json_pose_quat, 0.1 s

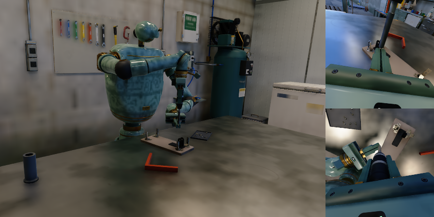R 498 -53 229, 0 0 -100, 71 -70 0, 33. L 490 -45 90, 81 -57 -16, -58 -82 0, 2. Base. Camera 1353 -945 447, -72 66 -21, 67 75 4
{"right": {"position": [0.498, -0.053, 0.229], "rotation": [0.002, -0.923, -0.384, -0.001], "gripper": 0.033}, "left": {"position": [0.490, -0.045, 0.090], "rotation": [0.196, 0.727, -0.230, 0.616], "gripper": 0.002}, "base": [0.000, 0.000, 0.000]}

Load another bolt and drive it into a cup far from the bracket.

{"right": {"position": [0.497, -0.052, 0.222], "rotation": [0.001, -0.923, -0.384, -0.003], "gripper": 0.000}, "left": {"position": [0.490, -0.046, 0.092], "rotation": [0.197, 0.725, -0.230, 0.618], "gripper": 0.000}}
